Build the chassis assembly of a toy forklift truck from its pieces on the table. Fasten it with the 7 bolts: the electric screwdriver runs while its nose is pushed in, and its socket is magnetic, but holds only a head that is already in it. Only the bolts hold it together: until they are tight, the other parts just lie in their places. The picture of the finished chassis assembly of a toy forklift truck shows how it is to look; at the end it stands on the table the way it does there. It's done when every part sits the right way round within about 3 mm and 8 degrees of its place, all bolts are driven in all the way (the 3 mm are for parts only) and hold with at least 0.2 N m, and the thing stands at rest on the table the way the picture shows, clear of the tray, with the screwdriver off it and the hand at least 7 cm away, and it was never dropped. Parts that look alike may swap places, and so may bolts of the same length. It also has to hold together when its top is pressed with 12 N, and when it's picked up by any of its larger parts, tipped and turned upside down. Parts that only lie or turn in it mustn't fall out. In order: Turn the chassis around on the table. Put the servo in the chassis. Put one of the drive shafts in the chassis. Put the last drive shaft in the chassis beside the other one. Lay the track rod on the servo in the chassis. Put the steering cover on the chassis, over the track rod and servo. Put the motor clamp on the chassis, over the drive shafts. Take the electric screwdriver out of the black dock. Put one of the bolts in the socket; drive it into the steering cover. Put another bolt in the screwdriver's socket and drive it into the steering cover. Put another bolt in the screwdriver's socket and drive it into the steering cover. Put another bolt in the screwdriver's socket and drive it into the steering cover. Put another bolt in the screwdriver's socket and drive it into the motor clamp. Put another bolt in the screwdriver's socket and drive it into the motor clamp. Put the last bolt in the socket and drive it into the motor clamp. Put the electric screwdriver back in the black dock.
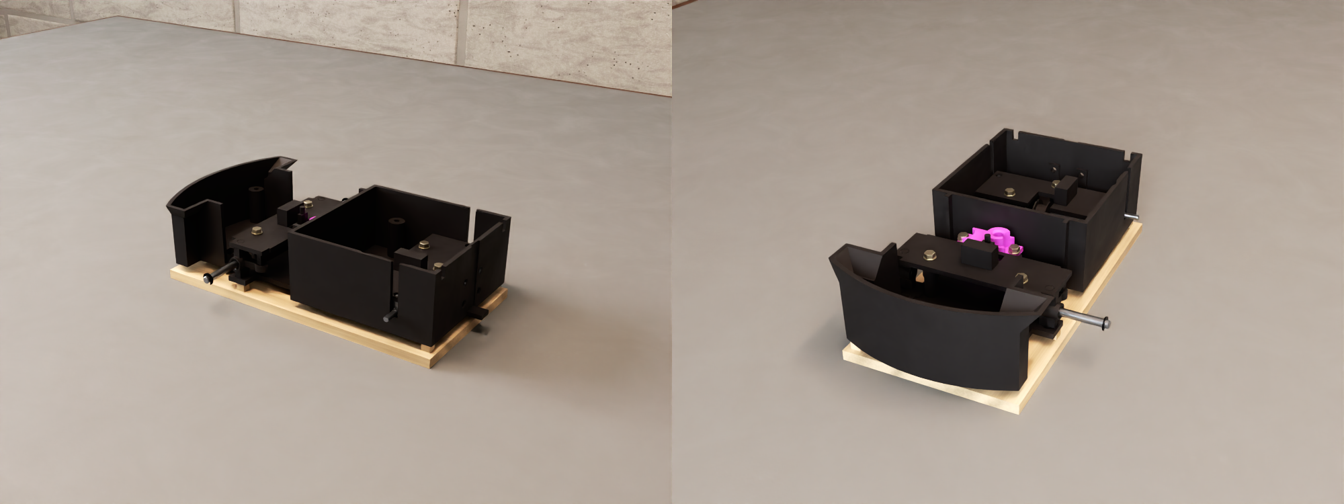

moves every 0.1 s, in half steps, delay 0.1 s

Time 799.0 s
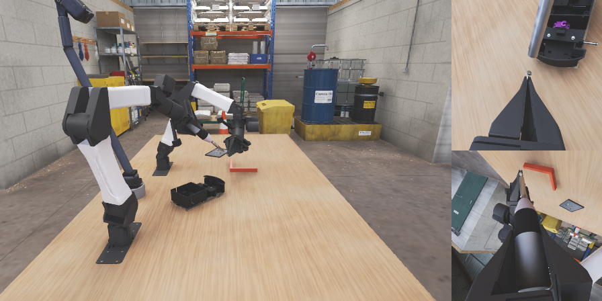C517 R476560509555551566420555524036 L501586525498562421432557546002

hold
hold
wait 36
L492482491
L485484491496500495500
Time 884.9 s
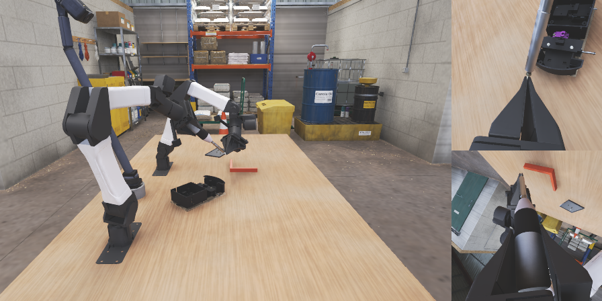C517 R476561509556551565421556524036 L498583523498558419433560544002

R514448507517504489500 L489470489486504504500
R515448509519504488500 L486470488
R516436513522504486500 L485472489488506503500
R520428517528504484500
R521422519529504481500 L483474490489506505500
R522418521532506482500
R526418520537512484500
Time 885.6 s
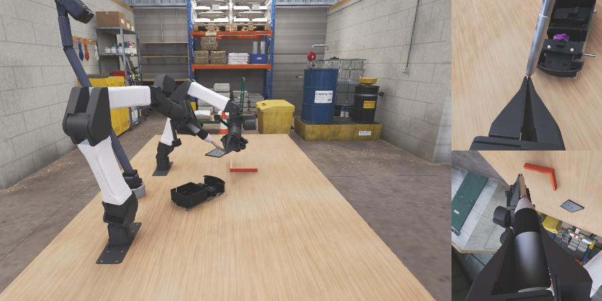C517 R476560509556551565421556525036 L497583523498557418433560544002

R527418517541518489500 L485476489
R527418517548526495500
R529416516555532501500
R529416516558536504500
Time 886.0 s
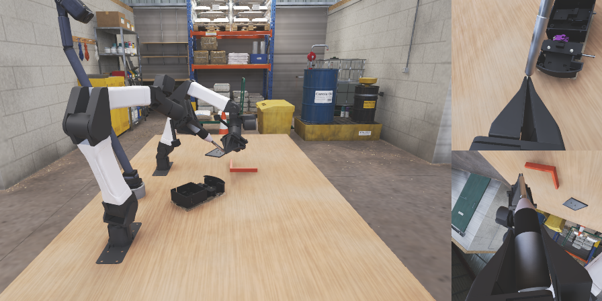C517 R476560509557550565420553530036 L497583523497557418433560544002

R529418516561540507500
R527422512562542508500
R524426511561544511500
R524428510561544511500
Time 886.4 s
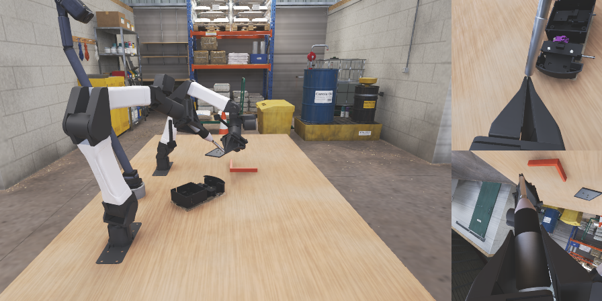C517 R477559509562547563422541547036 L497582523497556417432560543002

R524428510564544512500
R524430510564544512500
R523434508562544513500
R520446502556544513500
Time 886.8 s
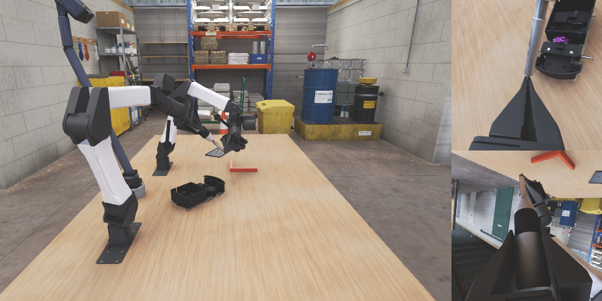C517 R477559509568545559428523566036 L497582523497556417432560543001

R519454498552546515500
R518456497553546517500
R518456497553546517500
R518456497553546517500
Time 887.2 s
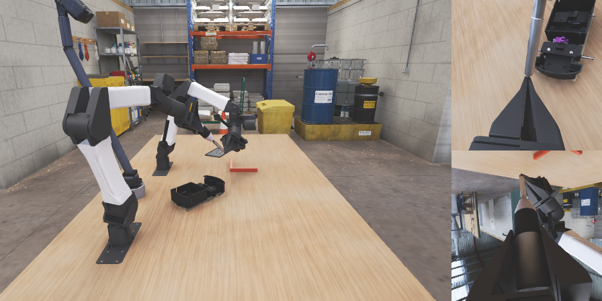C517 R478559508572544554438505579036 L497582523497556417432560543001

R518456497552546515500
R518456497552544515500
R518456497552544515500
R518458497552544515500
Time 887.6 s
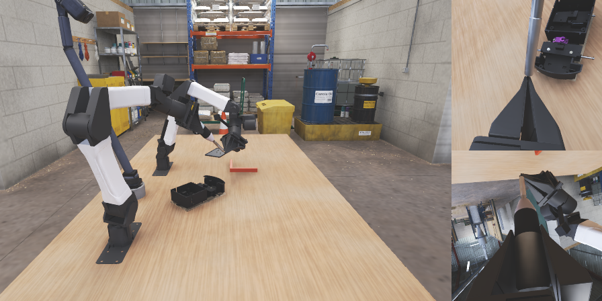C517 R478559508576543549450489586036 L497582523497556417432560543002

R518458497551542513500
R518458497545536509500
R516458497539532505500
R516458497533524501500
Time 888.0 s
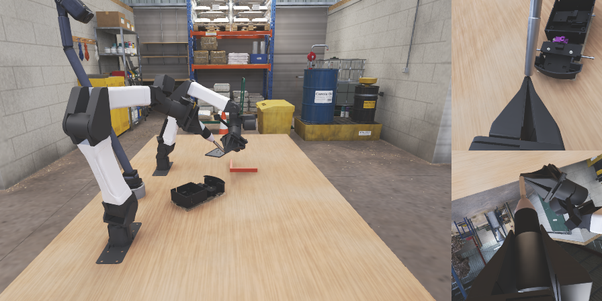C517 R478559508578544544464473590036 L497582523497556417432560543001

hold
R515456500
R515456500
hold
